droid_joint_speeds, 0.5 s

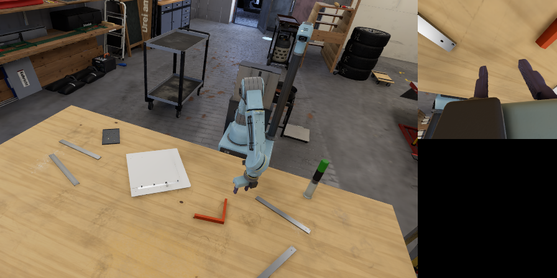R joints -3 38 18 106 -34 53 -23, 525 125 816, -8 -8 -99, 67 -74 0, 50. Torso joints 429. Base. Camera 1409 123 1691, -79 -19 -58, -32 94 12

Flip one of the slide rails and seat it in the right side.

[-0.36, 0.07, 0.12, -0.08, -0.22, 0.11, -0.22, 0.31, 0.000, 0.000, 0.000, 0.000]
